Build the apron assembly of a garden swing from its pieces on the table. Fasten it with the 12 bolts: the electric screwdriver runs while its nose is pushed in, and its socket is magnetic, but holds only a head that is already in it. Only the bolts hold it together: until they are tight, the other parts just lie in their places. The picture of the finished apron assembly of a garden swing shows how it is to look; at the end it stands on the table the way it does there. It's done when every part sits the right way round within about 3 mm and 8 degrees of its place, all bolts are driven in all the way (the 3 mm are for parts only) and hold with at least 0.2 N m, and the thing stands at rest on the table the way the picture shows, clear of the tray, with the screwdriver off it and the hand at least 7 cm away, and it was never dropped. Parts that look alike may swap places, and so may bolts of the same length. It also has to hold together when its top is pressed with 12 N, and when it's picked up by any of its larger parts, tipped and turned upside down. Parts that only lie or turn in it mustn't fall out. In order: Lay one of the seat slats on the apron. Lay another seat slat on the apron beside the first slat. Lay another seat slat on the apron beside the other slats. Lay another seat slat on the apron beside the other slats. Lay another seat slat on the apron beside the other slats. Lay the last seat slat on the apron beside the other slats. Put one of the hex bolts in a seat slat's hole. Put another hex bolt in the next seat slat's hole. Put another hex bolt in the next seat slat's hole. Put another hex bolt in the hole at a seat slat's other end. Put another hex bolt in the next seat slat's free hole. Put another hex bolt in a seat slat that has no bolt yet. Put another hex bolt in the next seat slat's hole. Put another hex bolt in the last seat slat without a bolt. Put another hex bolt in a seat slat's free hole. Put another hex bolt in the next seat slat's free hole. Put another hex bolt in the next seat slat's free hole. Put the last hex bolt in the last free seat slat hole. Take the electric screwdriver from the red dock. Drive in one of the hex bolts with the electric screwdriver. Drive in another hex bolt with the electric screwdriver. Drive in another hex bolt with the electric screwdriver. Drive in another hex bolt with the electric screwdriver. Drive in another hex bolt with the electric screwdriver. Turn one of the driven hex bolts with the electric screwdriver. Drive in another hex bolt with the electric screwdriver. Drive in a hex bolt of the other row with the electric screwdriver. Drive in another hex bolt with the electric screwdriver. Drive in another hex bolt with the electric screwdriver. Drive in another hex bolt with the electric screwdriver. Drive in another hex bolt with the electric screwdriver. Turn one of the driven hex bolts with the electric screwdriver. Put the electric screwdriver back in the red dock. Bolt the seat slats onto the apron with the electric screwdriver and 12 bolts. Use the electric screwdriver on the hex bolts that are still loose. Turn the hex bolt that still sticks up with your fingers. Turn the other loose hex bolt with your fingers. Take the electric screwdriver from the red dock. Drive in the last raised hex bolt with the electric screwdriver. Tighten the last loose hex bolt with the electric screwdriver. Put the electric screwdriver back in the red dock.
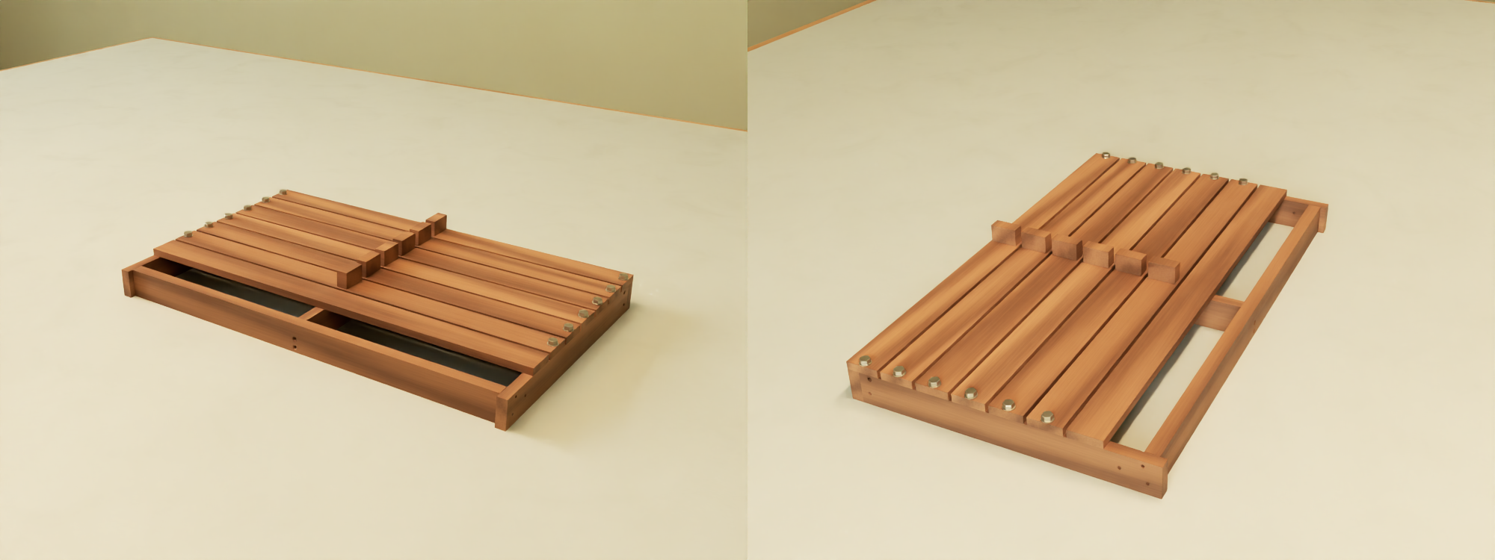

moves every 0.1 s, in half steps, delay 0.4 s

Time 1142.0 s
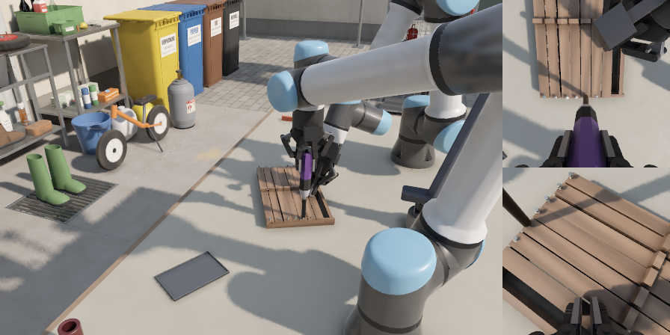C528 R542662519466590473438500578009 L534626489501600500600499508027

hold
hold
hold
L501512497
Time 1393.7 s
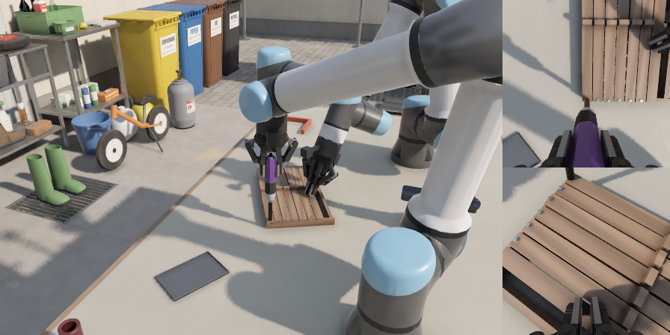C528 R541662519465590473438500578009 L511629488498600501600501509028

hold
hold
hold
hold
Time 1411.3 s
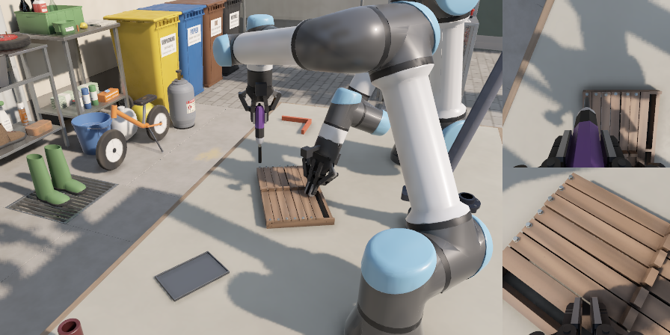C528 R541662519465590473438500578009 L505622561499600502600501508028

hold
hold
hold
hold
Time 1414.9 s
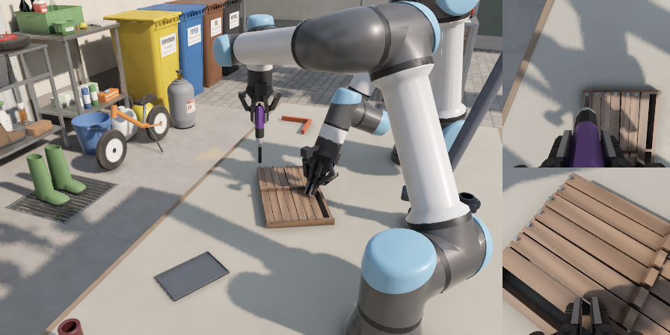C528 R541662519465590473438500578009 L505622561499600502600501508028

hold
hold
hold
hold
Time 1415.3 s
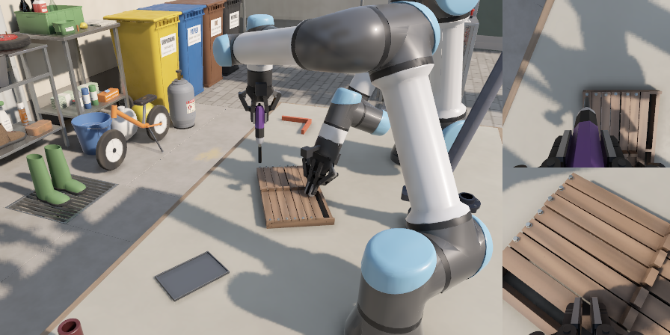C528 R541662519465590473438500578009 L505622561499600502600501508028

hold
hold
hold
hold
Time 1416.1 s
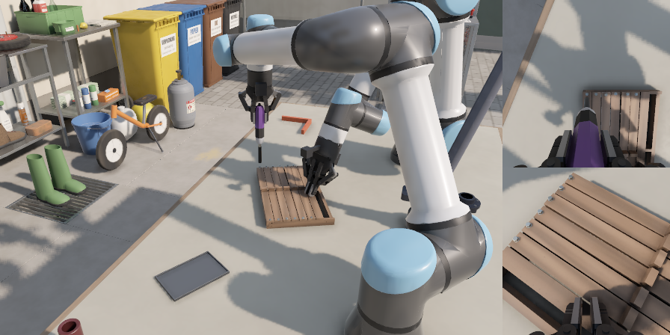C528 R541662519465590473438500578009 L505622561499600502600501508028

hold
hold
hold
hold
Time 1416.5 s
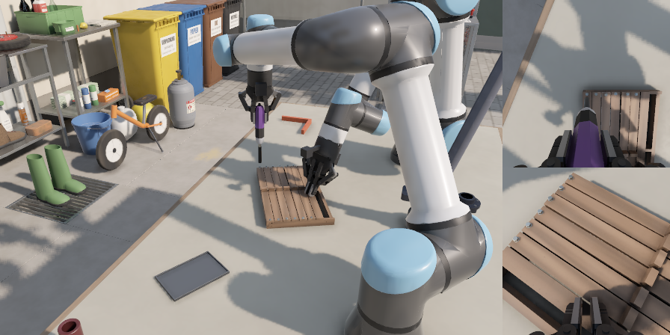C528 R541662519465590473438500578009 L505622561499600502600501508028

hold
L499502503
L498508505
L499512507
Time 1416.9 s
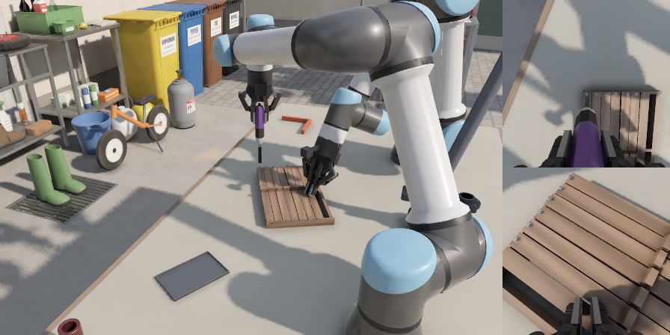C528 R541662519465590473438500578009 L505622561499600502600501508028

L499510507
L500508504
L499506503
hold
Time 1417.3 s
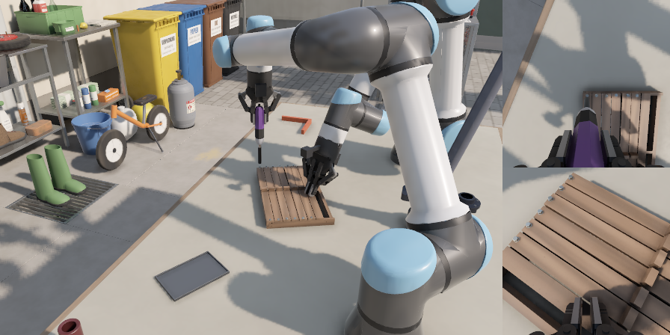C528 R541662519465590473438500578009 L504624562499600502600501508028

hold
hold
hold
hold
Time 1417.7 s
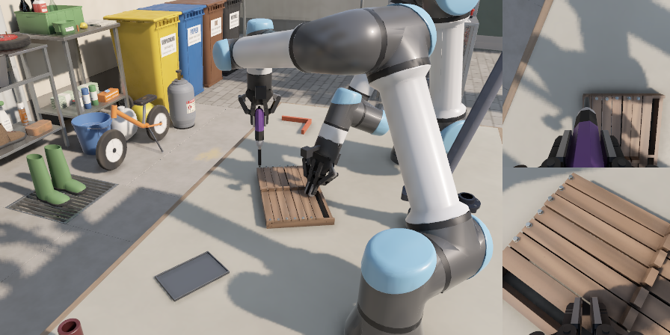C528 R541662519465590473438500578009 L504625563499600502600501508028

hold
hold
hold
hold
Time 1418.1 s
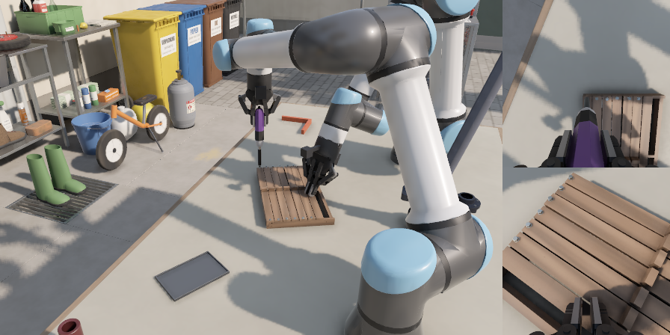C528 R541662519465590473438500578009 L504625563499600502600501508028

hold
hold
hold
hold
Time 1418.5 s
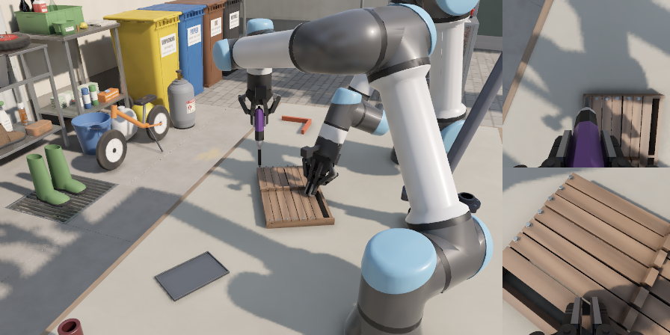C528 R541662519465590473438500578009 L504625563499600502600501508028

hold
hold
hold
hold
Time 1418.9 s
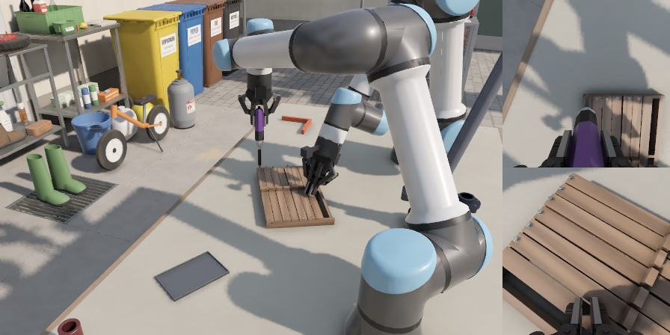C528 R541662519465590473438500578009 L504625563499600502600501508028

hold
hold
hold
hold
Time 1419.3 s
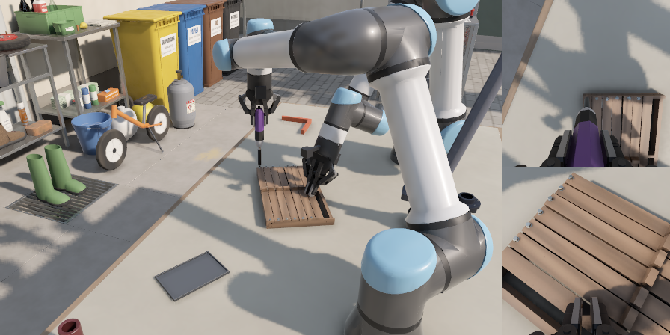C528 R541662519465590473438500578009 L504625563499600502600501508028

hold
hold
hold
hold
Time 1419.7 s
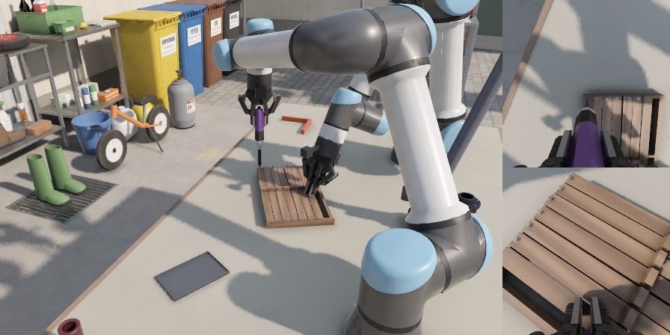C528 R541662519465590473438500578009 L504625563499600502600501508028

hold
hold
hold
hold
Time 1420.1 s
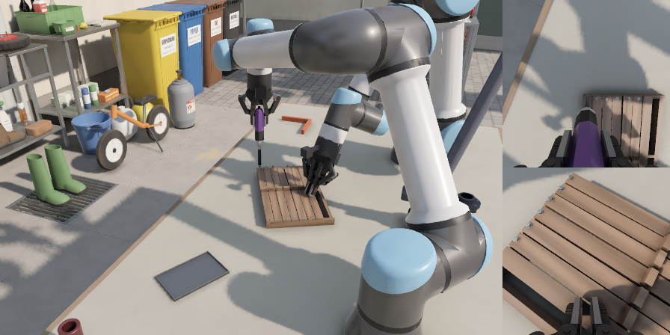C528 R541662519465590473438500578009 L504625563499600502600501508028

hold
L500502500
L500506500
L500510500
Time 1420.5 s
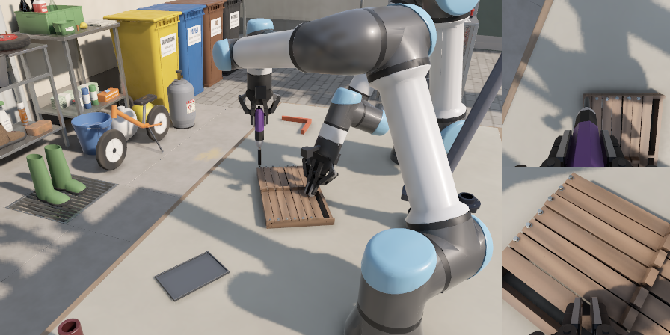C528 R541662519465590473438500578009 L504625563499600502600501508028

L500508500
L500506500
hold
hold
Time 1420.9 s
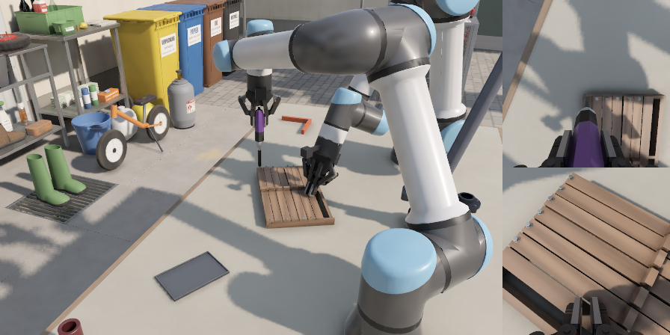C528 R541662519465590473438500578009 L504626563499600502600501508028

L499504498
L499502498
hold
L500504500
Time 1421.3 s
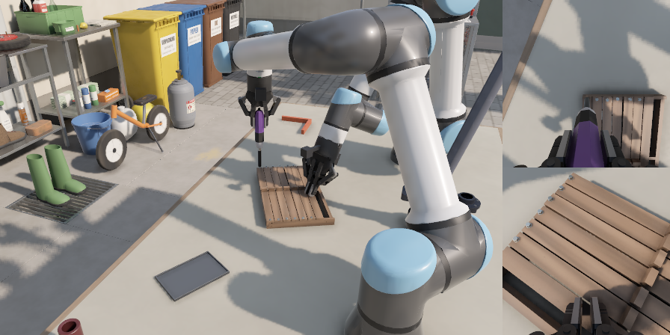C528 R541662519465590473438500578009 L504626563499600502600501508028

hold
hold
hold
hold
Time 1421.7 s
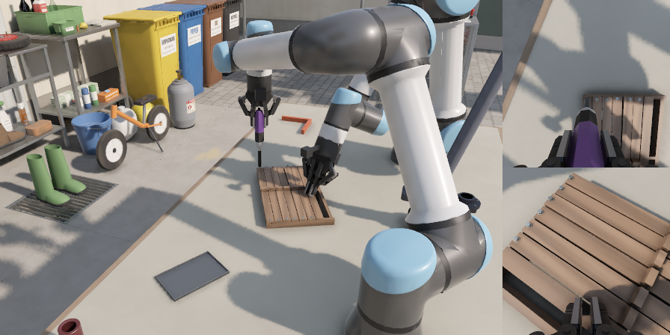C528 R541662519465590473438500578009 L504626563499600502600501508028

hold
hold
hold
hold
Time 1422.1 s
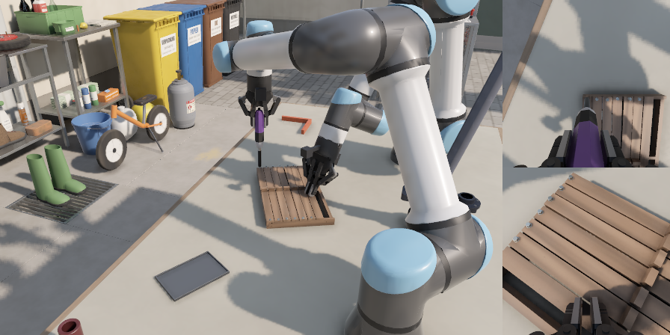C528 R541662519465590473438500578009 L504626563499600502600501508028

hold
hold
hold
hold
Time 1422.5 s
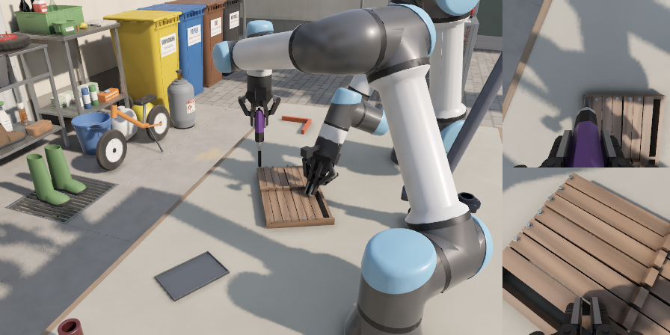C528 R541662519465590473438500578009 L504626563499600502600501508028

hold
hold
hold
hold
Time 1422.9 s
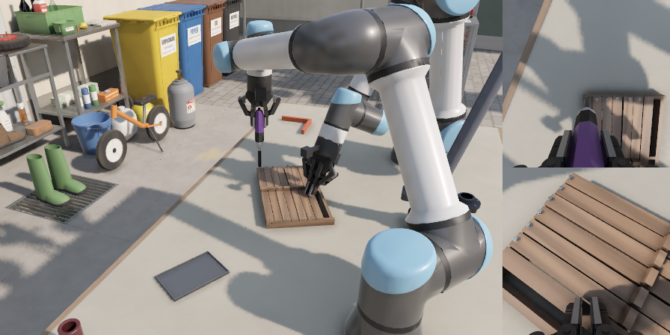C528 R541662519465590473438500578009 L504626563499600502600501508028

hold
hold
hold
hold
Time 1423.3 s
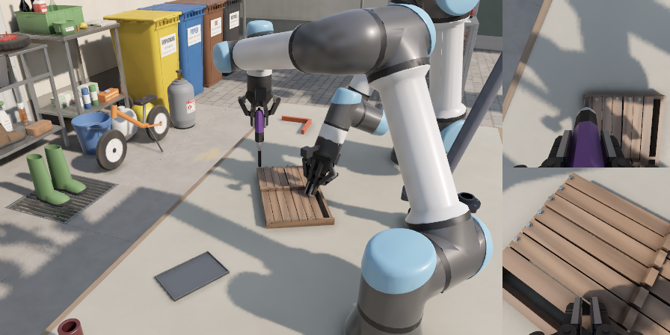C528 R541662519465590473438500578009 L504626563499600502600501508028

hold
hold
L500508500
L500512500
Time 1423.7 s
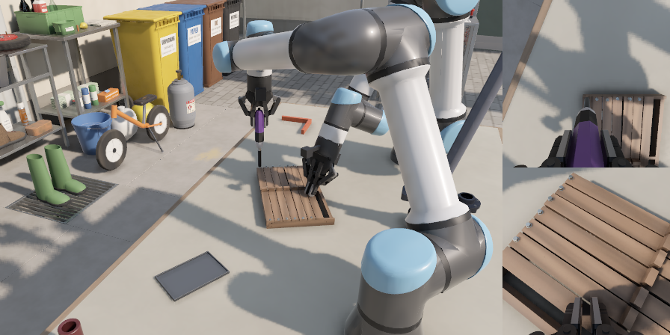C528 R541662519465590473438500578009 L504626563499600502600501508028

L500512500
L500512500
L499512498
L499514498
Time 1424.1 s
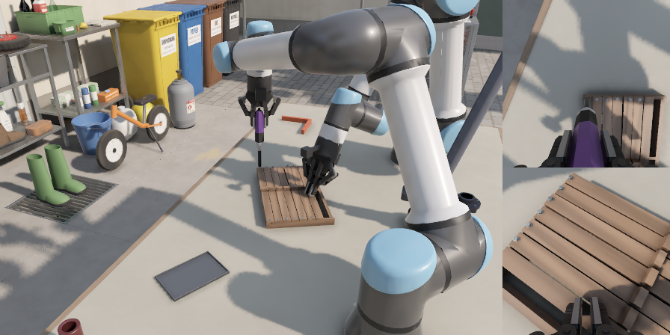C528 R541662519465590473438500578009 L504627563499600502600501508028

hold
L500512500
hold
L499514498
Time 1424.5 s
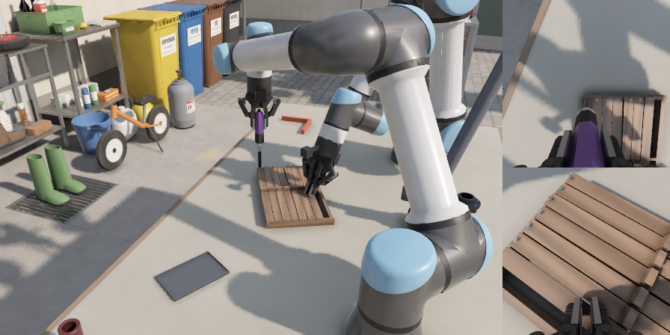C528 R541662519465590473438500578009 L504628563499600502600500508028

hold
L499514498
L500516500
hold
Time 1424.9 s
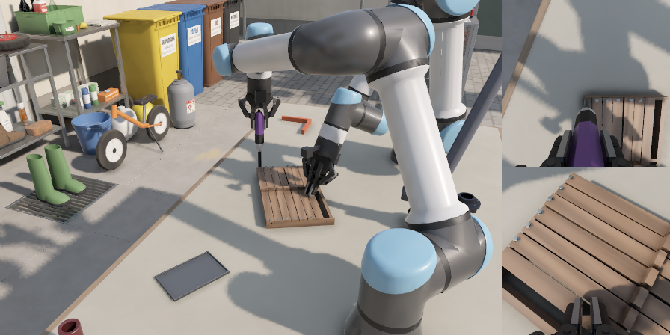C528 R541662519465590473438500578009 L504628563499600502600501508028

hold
hold
hold
hold
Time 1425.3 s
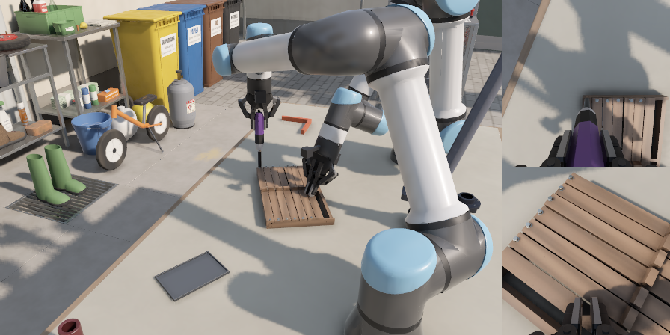C528 R541662519465590473438500578009 L504628563499600502600501508028

hold
L499516498
hold
hold
